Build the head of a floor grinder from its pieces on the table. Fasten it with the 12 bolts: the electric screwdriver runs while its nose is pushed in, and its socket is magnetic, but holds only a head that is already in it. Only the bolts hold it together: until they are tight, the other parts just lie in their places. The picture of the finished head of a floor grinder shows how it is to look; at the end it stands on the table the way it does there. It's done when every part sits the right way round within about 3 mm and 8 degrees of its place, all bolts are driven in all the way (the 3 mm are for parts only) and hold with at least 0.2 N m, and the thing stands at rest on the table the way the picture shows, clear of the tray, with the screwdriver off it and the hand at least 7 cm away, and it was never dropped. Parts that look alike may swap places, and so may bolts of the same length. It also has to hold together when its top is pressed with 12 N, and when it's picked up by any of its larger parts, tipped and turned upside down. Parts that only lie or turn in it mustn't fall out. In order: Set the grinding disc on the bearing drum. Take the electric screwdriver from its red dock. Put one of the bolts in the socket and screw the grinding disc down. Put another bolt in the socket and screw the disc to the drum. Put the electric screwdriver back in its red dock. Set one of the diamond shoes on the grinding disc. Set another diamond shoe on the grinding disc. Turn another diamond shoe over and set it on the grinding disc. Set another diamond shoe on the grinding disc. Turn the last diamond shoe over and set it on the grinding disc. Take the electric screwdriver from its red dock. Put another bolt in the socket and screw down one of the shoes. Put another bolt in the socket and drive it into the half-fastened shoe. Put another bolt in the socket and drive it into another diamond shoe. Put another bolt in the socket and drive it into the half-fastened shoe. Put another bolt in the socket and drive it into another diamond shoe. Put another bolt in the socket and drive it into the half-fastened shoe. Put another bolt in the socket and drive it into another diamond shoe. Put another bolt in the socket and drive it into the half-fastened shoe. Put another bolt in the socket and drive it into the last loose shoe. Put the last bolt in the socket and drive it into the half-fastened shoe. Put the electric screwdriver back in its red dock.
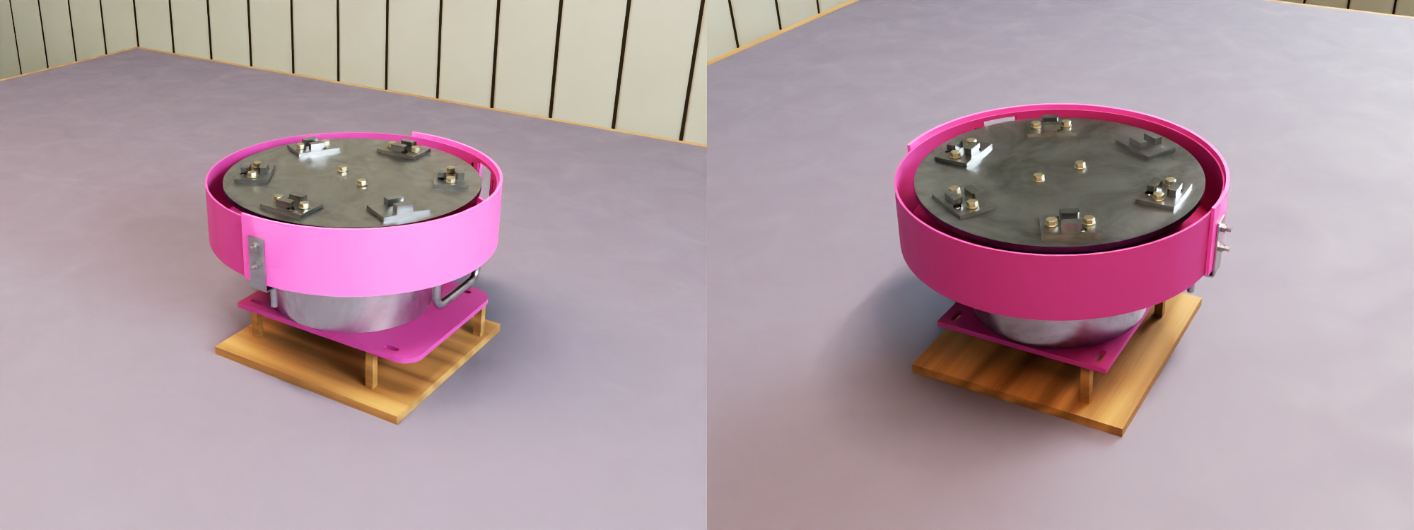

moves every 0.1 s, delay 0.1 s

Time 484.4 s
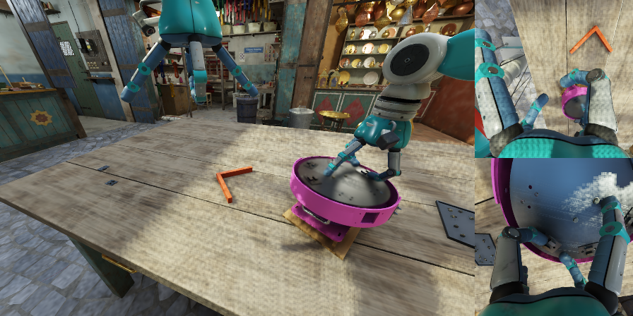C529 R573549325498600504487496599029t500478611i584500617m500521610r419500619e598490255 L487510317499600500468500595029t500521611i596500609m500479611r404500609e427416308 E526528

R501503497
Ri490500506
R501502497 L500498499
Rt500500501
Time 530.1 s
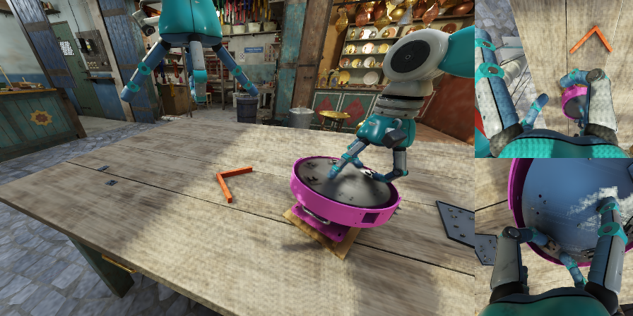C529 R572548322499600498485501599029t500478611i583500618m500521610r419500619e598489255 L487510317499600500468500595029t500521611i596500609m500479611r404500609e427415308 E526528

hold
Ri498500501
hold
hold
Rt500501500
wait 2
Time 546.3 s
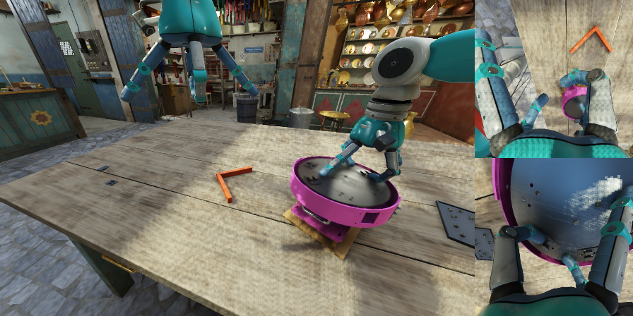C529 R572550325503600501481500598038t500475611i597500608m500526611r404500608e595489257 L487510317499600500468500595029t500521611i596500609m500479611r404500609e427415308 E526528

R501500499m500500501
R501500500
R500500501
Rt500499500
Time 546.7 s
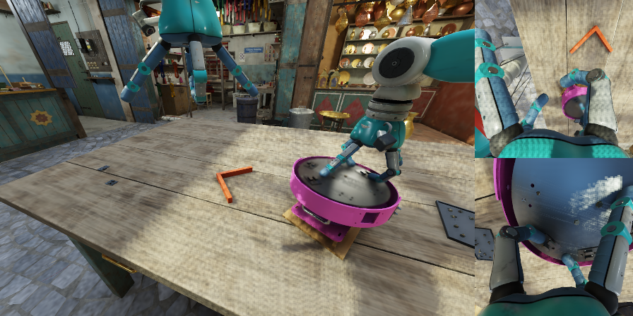C529 R572550325503600501481500598038t500475611i597500608m500526611r404500608e595490257 L487510317499600500468500595029t500521611i596500609m500479611r404500609e428416308 E526528

R499500500
hold
Rm500500501
hold
Rt500501501m500501501
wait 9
R500500499
hold
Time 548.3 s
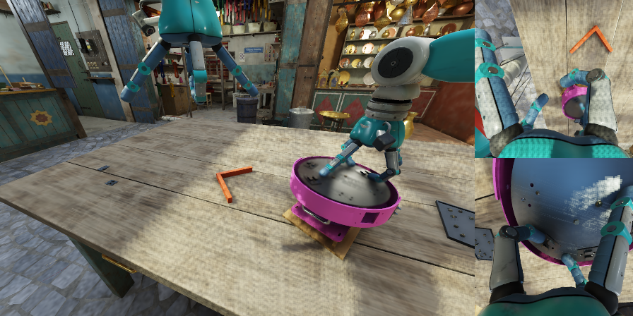C529 R572550325503600501481500598038t500474611i597500608m500526611r404500608e595489257 L487510317499600500468500595029t500521611i596500609m500479611r404500609e427415308 E526528

R500500498
hold
R500500498
R500500497e502498500
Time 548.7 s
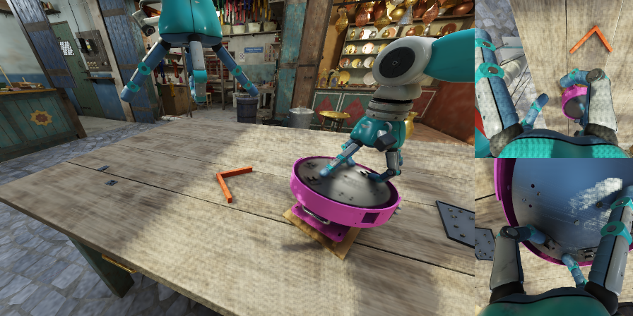C529 R572550325503600501481500598038t500475611i597500608m500526611r404500608e595490257 L487510317499600500468500595029t500521611i596500609m500479611r404500609e427415308 E526528

hold
hold
R500500498t500499501
Rt500498501
hold
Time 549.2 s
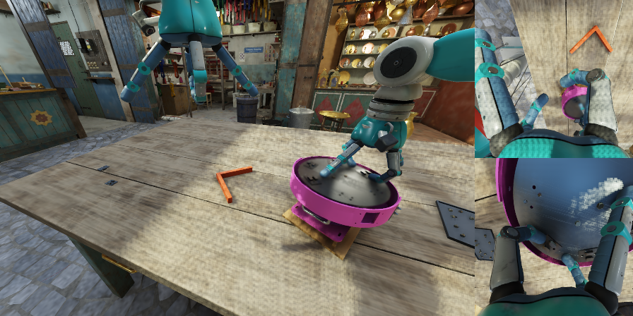C529 R572550324503600501481500598037t500475611i597500608m500526611r404500608e596489256 L487510317499600500468500595029t500521611i596500609m500479611r404500609e427415308 E526528

Rt500498500
hold
hold
hold
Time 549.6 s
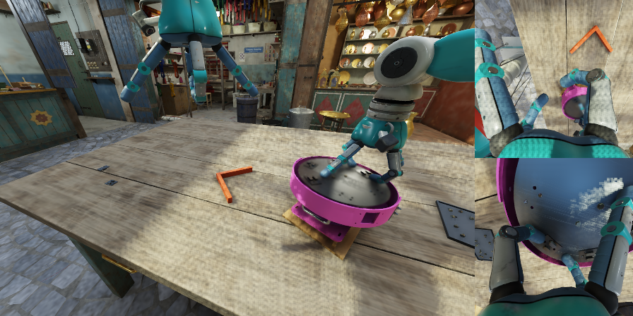C529 R572550324503600501481500598039t500474611i597500608m500526611r404500608e596489256 L487510317499600500468500595029t500521611i596500609m500479611r404500609e427415308 E526528

Rt500499501
hold
hold
hold
Rm500499500
hold
hold
hold
hold
hold
Rm500500501
hold
hold
Rt500499502
hold
Rm500501501
hold
hold
hold
Rm500501500
hold
Rt500498501
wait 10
Rm500501501
hold
hold
R500499498t500497502
R500499497
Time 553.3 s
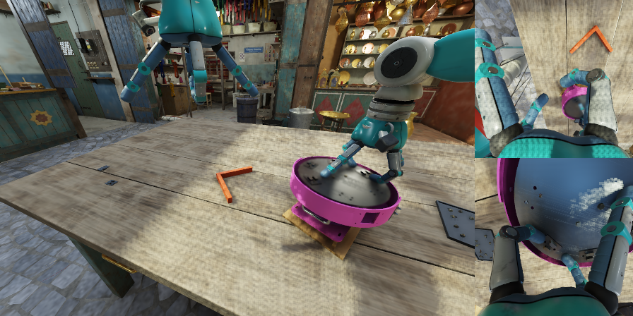C529 R572550324503600501481500598038t500475611i597500608m500526611r404500608e596489256 L487510317499600500468500595029t500521611i596500609m500479611r404500609e427415308 E526528

Rt500498501
R500499497
R500499497
R500498497t500499501
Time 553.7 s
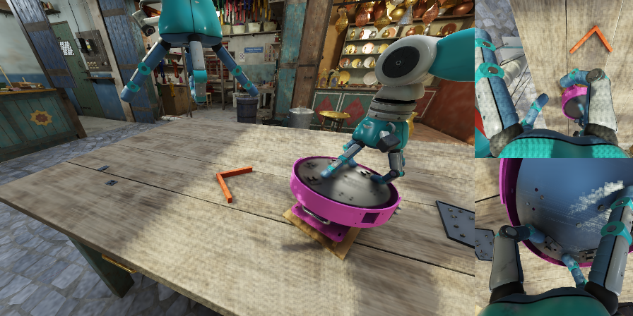C529 R572550324503600501481500598040t500474611i597500608m500526611r404500608e597489256 L487510317499600500468500595029t500521611i596500609m500479611r404500609e427415308 E526528

R500496497m500499500
R500495498
R500493499t500501500
R500492500t500502499
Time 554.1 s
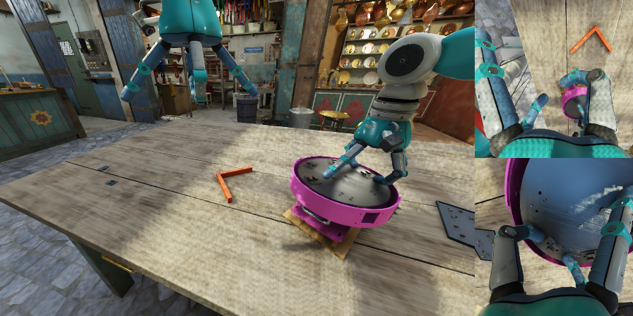C529 R573549323503600501481500598040t500473612i597500608m500526612r404500608e598488255 L487510317499600500468500595029t500521611i596500609m500479611r404500609e427415308 E526528

R499493500
Rt500501499
hold
R500498499
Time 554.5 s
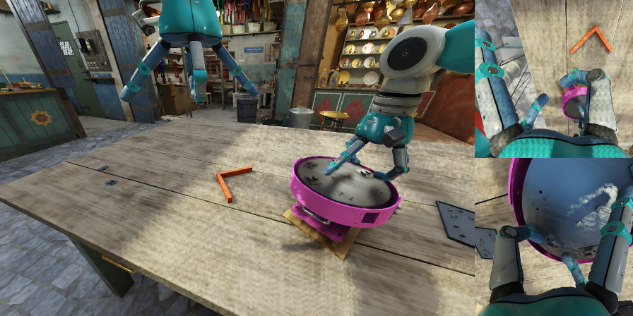C529 R572547323503600501481500598038t500474611i597500608m500526612r404500608e598488256 L487510317499600500468500595029t500521611i596500609m500479611r404500609e427415308 E526528

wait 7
R501496501
R503493504499500501500
R507489508497500503500
R510486512496500504500
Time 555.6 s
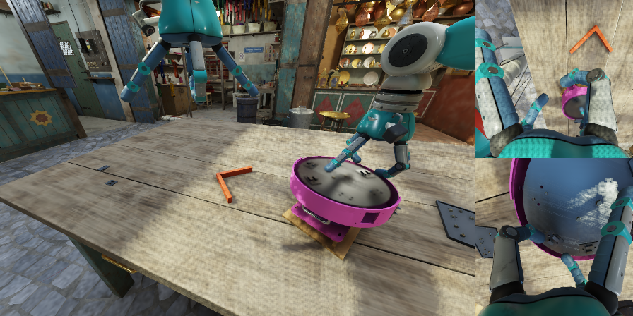C529 R574546324501600499481501598038t500474611i597500608m500526612r404500608e597487256 L487510317499600500468500595029t500521611i596500609m500479611r404500609e427415308 E526528

R510487512497500503500
R507491510498500502500
R504495505499500501500
R502496502
